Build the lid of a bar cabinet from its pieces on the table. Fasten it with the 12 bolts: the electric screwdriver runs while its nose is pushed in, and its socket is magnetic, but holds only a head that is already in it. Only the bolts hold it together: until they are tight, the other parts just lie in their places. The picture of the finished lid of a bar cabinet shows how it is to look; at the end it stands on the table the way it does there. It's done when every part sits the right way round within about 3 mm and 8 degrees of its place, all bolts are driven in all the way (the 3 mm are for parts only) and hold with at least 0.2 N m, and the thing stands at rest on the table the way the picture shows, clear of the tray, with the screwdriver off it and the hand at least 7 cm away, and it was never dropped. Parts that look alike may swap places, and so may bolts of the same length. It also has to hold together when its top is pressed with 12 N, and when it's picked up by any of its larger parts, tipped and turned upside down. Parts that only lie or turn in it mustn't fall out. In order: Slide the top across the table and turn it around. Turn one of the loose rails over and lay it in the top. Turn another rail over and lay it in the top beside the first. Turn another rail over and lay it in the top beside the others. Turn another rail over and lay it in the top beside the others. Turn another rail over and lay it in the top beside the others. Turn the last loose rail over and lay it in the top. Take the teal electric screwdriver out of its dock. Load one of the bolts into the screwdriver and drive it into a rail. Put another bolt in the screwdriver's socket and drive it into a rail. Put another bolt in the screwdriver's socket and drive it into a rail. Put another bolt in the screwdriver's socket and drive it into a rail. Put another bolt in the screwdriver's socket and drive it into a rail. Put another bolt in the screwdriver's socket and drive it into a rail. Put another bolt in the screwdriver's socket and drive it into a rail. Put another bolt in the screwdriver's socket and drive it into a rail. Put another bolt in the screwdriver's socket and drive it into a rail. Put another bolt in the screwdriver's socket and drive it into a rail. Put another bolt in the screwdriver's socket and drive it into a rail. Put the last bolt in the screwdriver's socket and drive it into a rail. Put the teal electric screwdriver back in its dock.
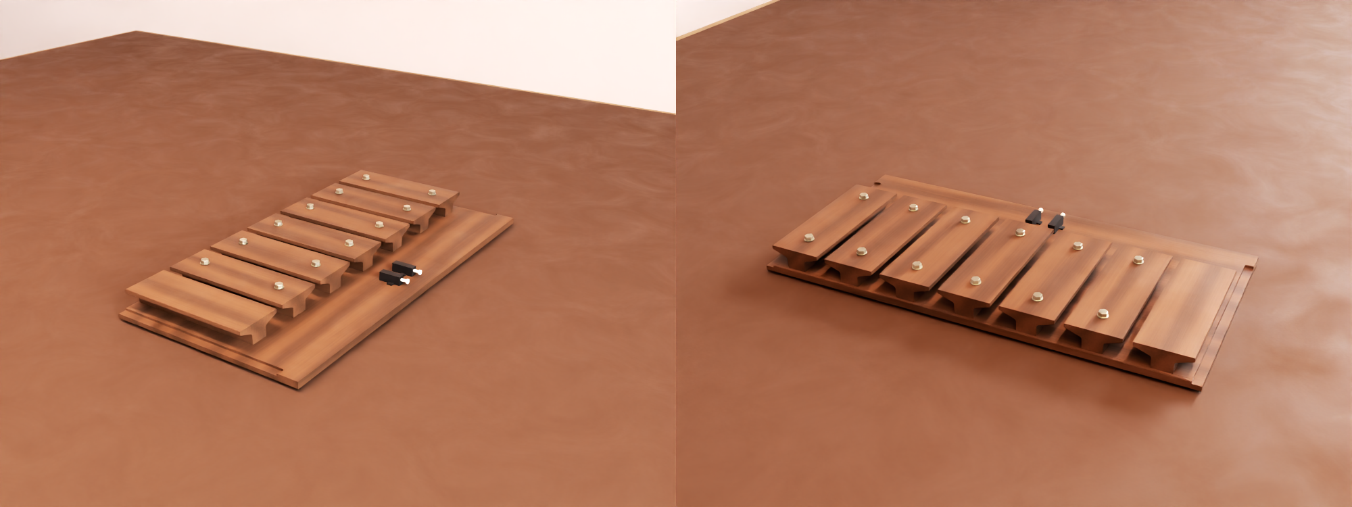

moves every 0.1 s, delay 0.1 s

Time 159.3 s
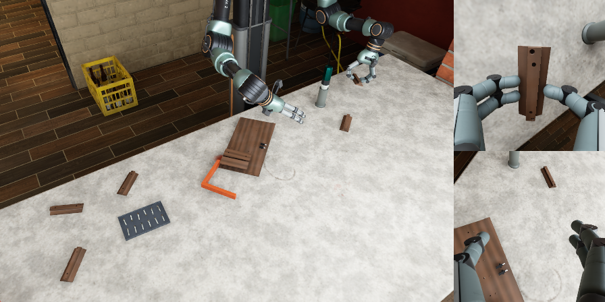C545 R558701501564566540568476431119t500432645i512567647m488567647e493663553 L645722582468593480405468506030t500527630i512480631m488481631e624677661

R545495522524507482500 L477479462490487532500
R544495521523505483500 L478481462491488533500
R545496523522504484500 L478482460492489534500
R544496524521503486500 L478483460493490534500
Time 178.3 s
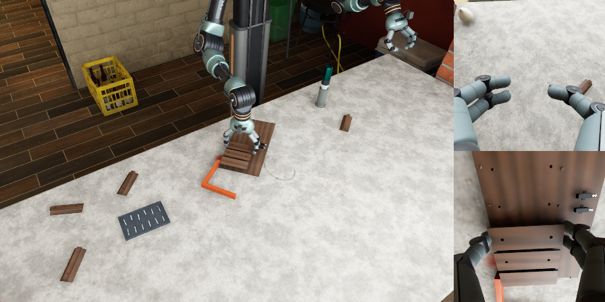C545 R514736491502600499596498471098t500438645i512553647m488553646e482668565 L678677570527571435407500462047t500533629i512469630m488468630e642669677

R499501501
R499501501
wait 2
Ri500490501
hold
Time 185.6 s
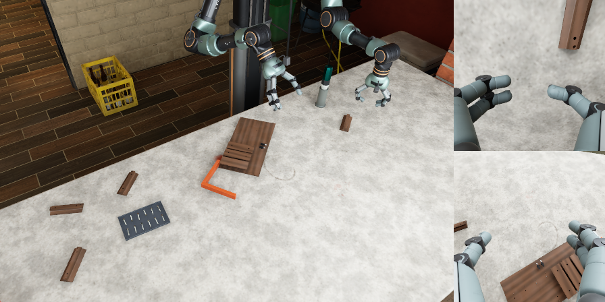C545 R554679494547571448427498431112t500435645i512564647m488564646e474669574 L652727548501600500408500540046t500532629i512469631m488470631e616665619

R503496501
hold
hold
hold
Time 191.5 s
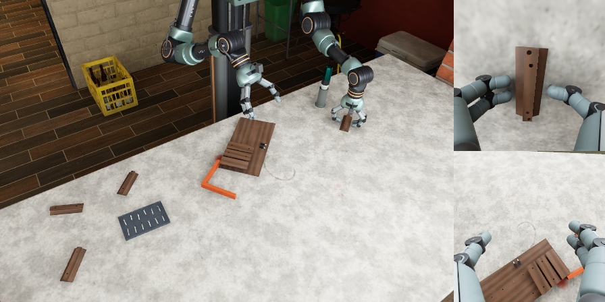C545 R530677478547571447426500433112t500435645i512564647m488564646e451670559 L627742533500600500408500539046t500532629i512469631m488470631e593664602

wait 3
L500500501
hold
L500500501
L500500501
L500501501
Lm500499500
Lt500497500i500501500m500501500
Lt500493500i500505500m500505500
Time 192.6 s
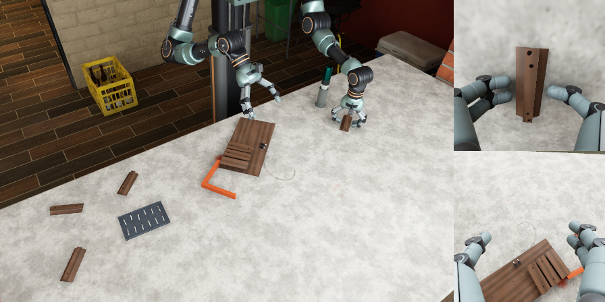C545 R530677478547571447426500433112t500435645i512564647m488564646e451670559 L627742532501600500408501539045t500532629i512469630m488470630e593664602

hold
hold
Li500505500m500505500
Lt500498500i500505500m500505500
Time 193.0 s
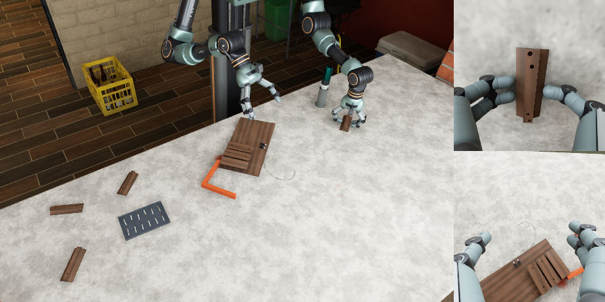C545 R530677478547571447426500433112t500435645i512564647m488564646e451670559 L627742532501600500408501539035t500526629i512474630m488474630e593663602

hold
Lt500503500i500504500m500500501
Lt500500499i500501500m500501500
Lt500498499i500501499m500502499
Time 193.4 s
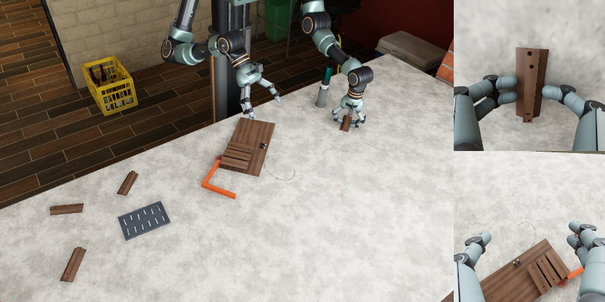C545 R530677478547571447426500433112t500435645i512564647m488564646e451670559 L627742532501600500408501539032t500526629i512478630m488477630e593663602

Lt500496499i500502499m500503499
hold
Li500503500
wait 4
R501499502500499500500t500497500i500503500m500503500
R504499504500497499500 L500499502
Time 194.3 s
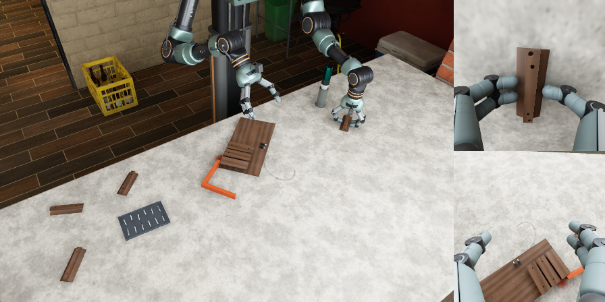C545 R530677478548571448426500433113t500434645i512565647m488564646e451670559 L627742532501600500408501539031t500526629i512478630m488478630e593663602

R509498507501494497500 L500497502
R517499513502487495500 L500494501
R524501518502480493500 L500491500t500496499i500504499m500504500
R527502520502474489500 L500488501t500495498m500504499
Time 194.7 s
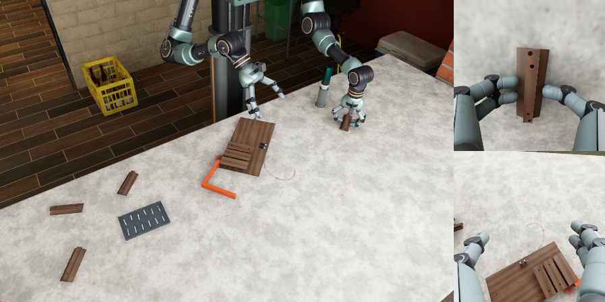C545 R536677482557569456436505424118t500432645i512567647m488567646e450670558 L627741532500600500408501539031t500526629i512478631m488478630e593664602

R528502519502470486500 L498484502499500501500t500494498i500505498m500505499
R528501518501469484500 L495476499498498504500t500493497m500505498
R528501518500469482500 L491469497495494509500i500506498m500506498
R527501517499470481500 L485462494491488517500t500492497
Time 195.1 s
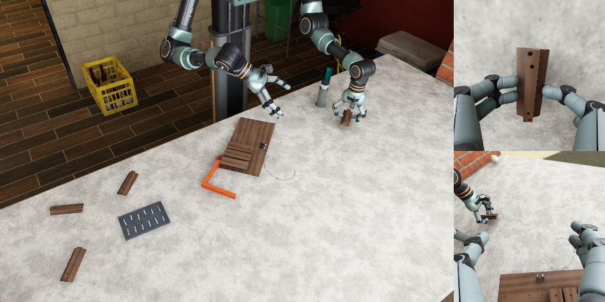C545 R550679491585553491480516403118t500432645i512567647m488567646e452669556 L624731532495600496407496536030t500525630i512478631m488478631e592665604

R527502517499471480500 L480460493489484524500i500507497m500507497
R529502518498471478500 L479460491488482529500t500491496
R532502519498472476500 L480464491490482531500
R534502520498474476500 L481468491491483532500
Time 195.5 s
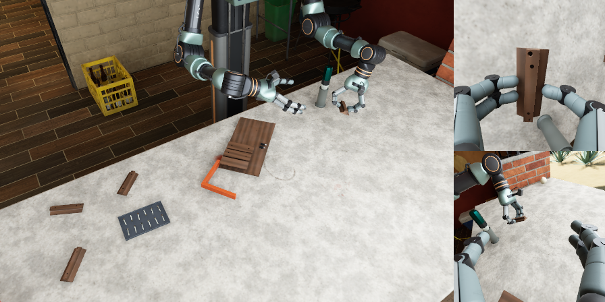C545 R560679498593529523519514403118t500432645i512567647m488567646e463671553 L616717528467592479406471518030t500525630i512478631m488478631e595667608

R536503521498476476500 L481470491492484534500
R534502521499483482500 L481472492494486535500
R530501520499489488500 L480470493495487536500
R520501516499495495500 L479469494496488536500m500507497
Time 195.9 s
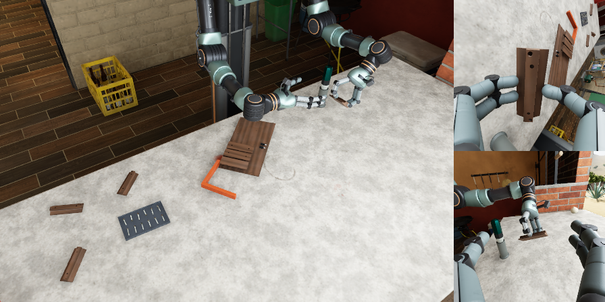C545 R575680506587502549549503413118t500432645i512567647m488567646e485670548 L607704523436566461427431504030t500525630i512478631m488478631e602668613

R511500511 L478468494497490537500
R504499505500500500500 L475467491498492537500
L474467490499495534500
L476470491499497529500
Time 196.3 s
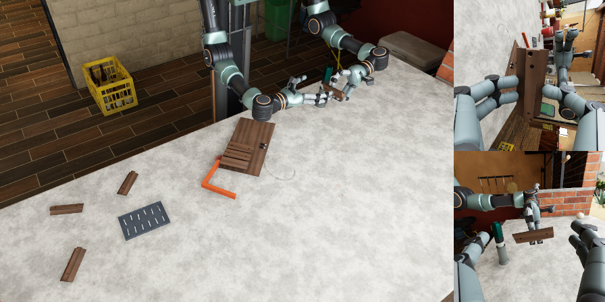C545 R579680510585500552552500415118t500432645i512567647m488567646e491670549 L598690520418526449470405499030t500525630i512478631m488478631e603669616

L479473492499498523500
L486482495499499514500
L491489498499500507500
L496495500
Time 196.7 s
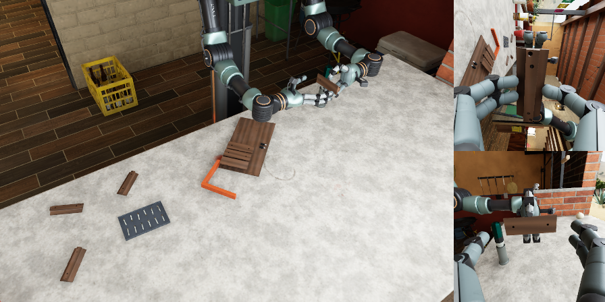C545 R579680510585500552552500415118t500432645i512567647m488567646e491670549 L590680516415501447499400500030t500525630i512478631m488478631e598670615

L499498501500500501500
L500499501
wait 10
R501500502
R504500503
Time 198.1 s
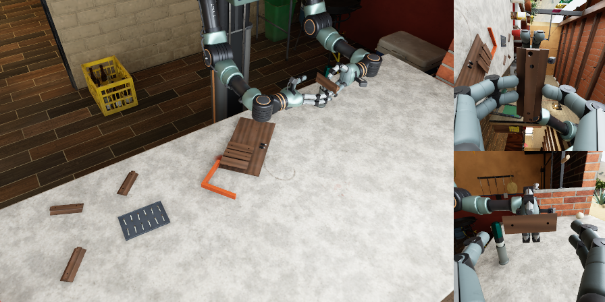C545 R579680510585500552552500415118t500432645i512567647m488567646e491670549 L590680516415500447500400500030t500525630i512478631m488478631e598670615

R508500506499500500500
R511500508499500501500
R515500511499500501500
R516500512499500501500
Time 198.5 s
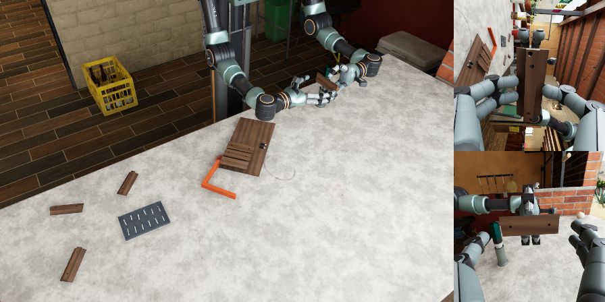C545 R583680512585501552552500415118t500432645i512567647m488567646e493670550 L590680516415500447500400500030t500525630i512478631m488478631e598670615

R516500512
R512499510
R508499507
R504498504
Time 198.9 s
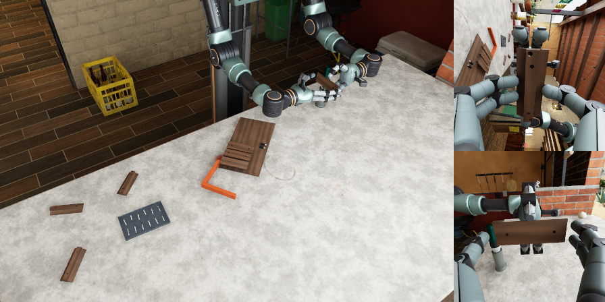C545 R589681516585502552552500415118t500432645i512567647m488567646e497670553 L590680516415500447500400500030t500525630i512478631m488478631e598670615

hold
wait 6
Lm500507498
hold
hold
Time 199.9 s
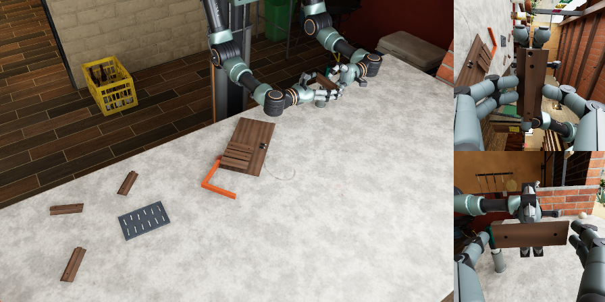C545 R590680516585502552552500415118t500432645i512567647m488567646e498670553 L590680516415500447500400500030t500525630i512478631m488478631e598670615

hold
R500499501 Lm500507497
R500498500499501500500
R501497500
R500498500
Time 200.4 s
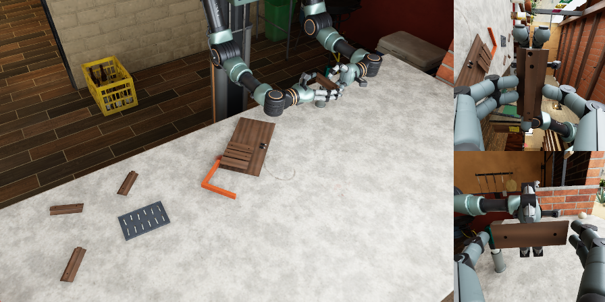C545 R590680516586502551551499414118t500432645i512567647m488567646e498671553 L590680516415500447500400500030t500525630i512478631m488478631e598670615

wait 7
Lt500491495
hold
hold
hold
R499498501500499500500
R499498500501498500500
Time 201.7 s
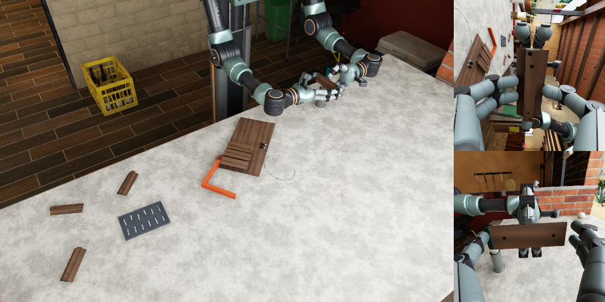C545 R590680516586502552552499414118t500432645i512567647m488567646e498670553 L590680516415500447500400500030t500525630i512478631m488478631e598670615

hold
hold
R499499501
hold
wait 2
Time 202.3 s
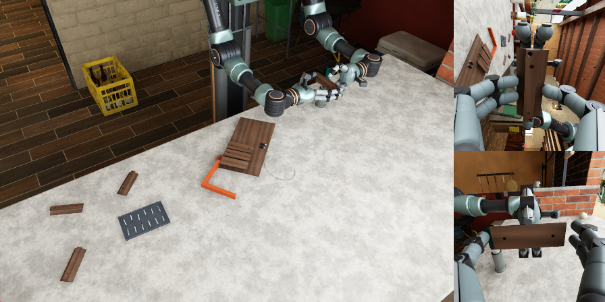C545 R590680515585502553553500415118t500432645i512567647m488567646e498670552 L590680516415500447500400500030t500525630i512478631m488478631e598670615

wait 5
Rt500503501i500498500m500498500
Rt500507500i500495500m500495500
Rm500495500
Rt500504500i500495500m500495500
Ri500495500m500495500
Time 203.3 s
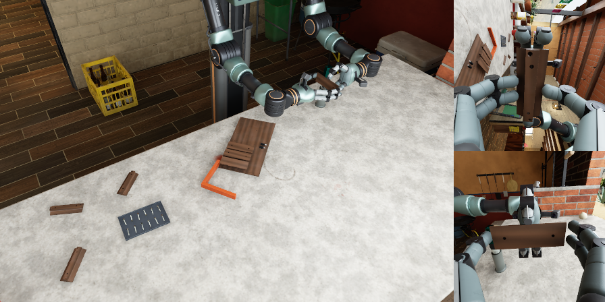C545 R590680516585502553553500415105t500438645i512560647m488560646e498670552 L590680516415500447500400500030t500525630i512478631m488478631e598670615

Rt500501500i500495500m500495500
Rt500497500i500495500m500495500
Ri500495500m500495500
Ri500495500m500499500
Rt500504501i500498501m500498501
Rt500506501m500497501
Rt500507501i500497501m500496501
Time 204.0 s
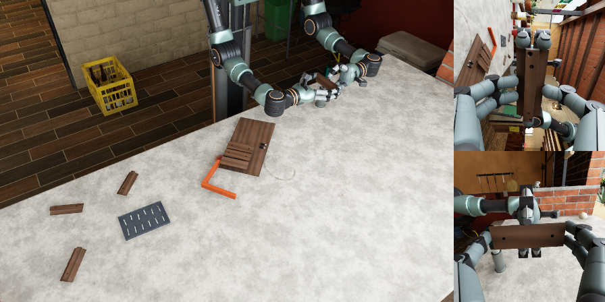C545 R590680515585502553553500415102t500437646i512556647m488557647e498670552 L590680516415500447500400500030t500525630i512478631m488478631e598670615

Rt500504500m500496500
Ri500496500
hold
Rt500506500i500494500m500493500 Lt500495498i500504499m500504499
Rt500511501i500491501m500490501 Lt500500499i500501500m500501500
Rt500512501i500490501m500489501 Lt500502500i500498500m500498500
Rt500513501i500489501m500488501 Lt500503500i500497500m500497500
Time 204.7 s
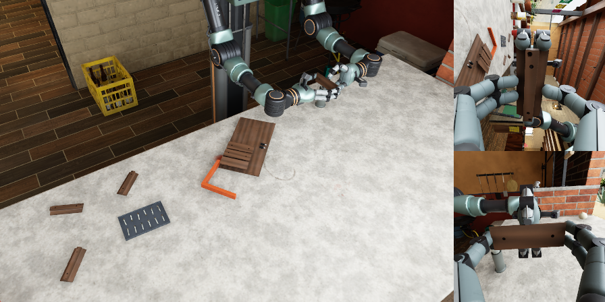C545 R590680515585502553553500415098t500440645i512556647m488556646e498670552 L590680516415500447500400500030t500525629i512478631m488478631e598670615

Lt500505500i500495500m500495500
Lt500507501i500491500m500491500
Lm500493499
Lt500503500
